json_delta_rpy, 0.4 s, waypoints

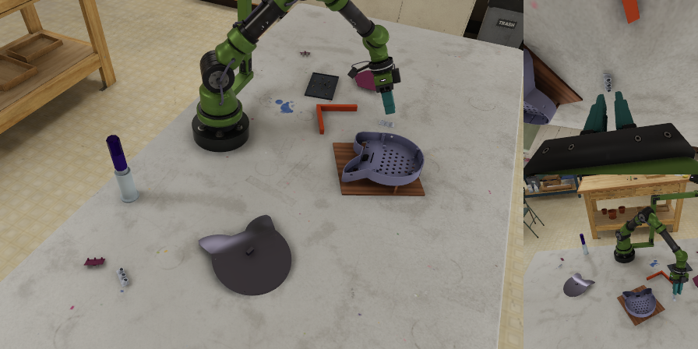R 432 290 54, 42 -11 -90, -19 96 -20, 18. Camera 542 -841 811, -31 64 -70, 90 44 1

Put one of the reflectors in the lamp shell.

{"arm": {"position": {"x": 4.6, "y": -0.7, "z": -21.1}, "rotation": {"roll": -5.4, "pitch": -9.1, "yaw": 1.8}}}
